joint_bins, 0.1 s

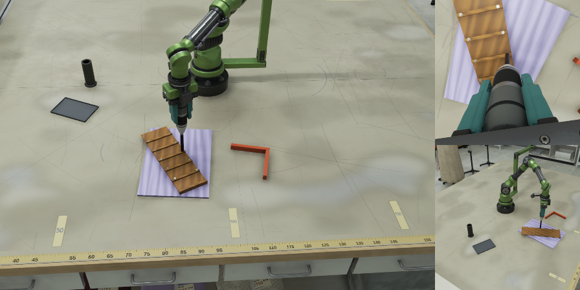R joints -33 35 -67 96 8 86 -91, 408 -106 175, 0 0 -100, -43 90 0, 37. Camera 1506 -97 1079, -73 7 -68, 8 100 2

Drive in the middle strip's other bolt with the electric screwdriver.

128 128 128 128 128 128 128 0
